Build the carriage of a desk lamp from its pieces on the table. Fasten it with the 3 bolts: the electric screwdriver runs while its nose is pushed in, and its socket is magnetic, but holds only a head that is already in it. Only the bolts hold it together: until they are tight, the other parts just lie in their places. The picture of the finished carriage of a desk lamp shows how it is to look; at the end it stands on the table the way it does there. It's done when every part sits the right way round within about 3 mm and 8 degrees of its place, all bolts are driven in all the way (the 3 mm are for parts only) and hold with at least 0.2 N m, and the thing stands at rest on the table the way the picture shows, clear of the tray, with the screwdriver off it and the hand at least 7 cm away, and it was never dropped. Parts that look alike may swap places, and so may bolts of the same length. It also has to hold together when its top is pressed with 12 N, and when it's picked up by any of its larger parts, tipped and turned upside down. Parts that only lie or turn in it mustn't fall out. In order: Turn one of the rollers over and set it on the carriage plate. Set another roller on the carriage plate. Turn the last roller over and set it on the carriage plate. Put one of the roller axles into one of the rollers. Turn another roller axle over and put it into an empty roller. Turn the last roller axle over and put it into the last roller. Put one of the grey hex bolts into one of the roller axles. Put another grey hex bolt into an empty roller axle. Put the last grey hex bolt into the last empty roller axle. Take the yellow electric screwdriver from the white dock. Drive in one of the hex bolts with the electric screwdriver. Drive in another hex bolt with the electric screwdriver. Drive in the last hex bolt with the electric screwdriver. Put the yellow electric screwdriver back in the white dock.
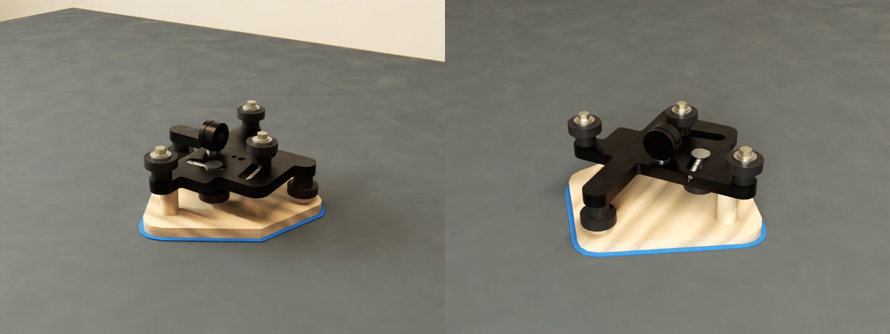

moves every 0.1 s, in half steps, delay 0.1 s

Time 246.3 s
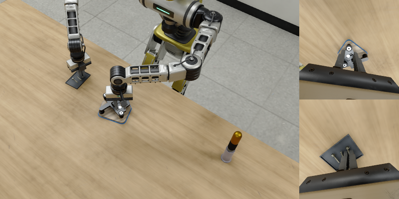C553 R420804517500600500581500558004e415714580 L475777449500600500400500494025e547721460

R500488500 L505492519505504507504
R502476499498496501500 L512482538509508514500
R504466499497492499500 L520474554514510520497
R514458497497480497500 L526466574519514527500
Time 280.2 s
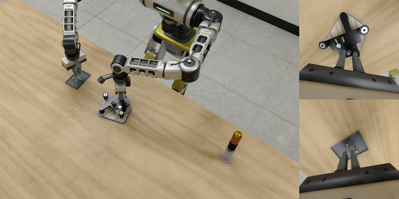C553 R416798514499600500426499432011e414721583 L474783471498600497491503600021e546723460

R502526499 L500460500
R500520500 L500468500
R500516500 L500480500
R500512500 L500490500
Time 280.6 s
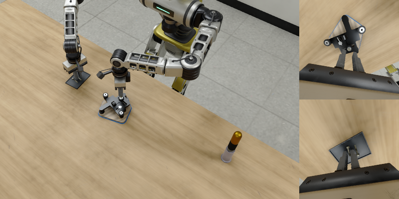C553 R416803513499600500427499431011e414723582 L474776471498600497491503600021e547720460

R500508500
hold
hold
R500500500500498500489
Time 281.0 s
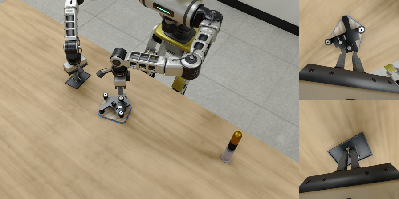C553 R416804513499600500427499431011e414724581 L474776471498600497491503600021e547720460

hold
hold
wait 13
R500498500 L503496503501496502500
R500492500 L506492511505488507500
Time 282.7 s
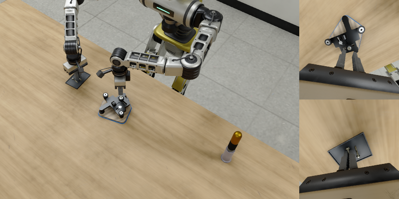C553 R416804513499600500428499431004e414724581 L474776472498600497491503600021e547720460

R502478499 L513482523514474514506
R506466500 L522474536523456521500
R518456497497500497500 L530462551533442526500
R535450496495498491500 L537452563547430527500
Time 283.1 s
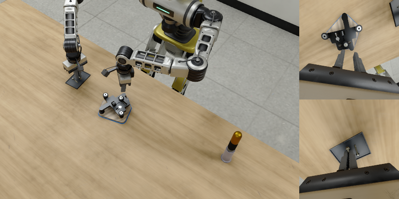C553 R417797513500600499428499431004e414721583 L479770479482598510462484591027e559721456

R555448492491496486500 L541446568557426526500e603514485
R576452491487496483500e498484518 L541444568562426522500
R590454490484494480500 L539446564562434517500
R598454487483494478500 L534452556560446512500
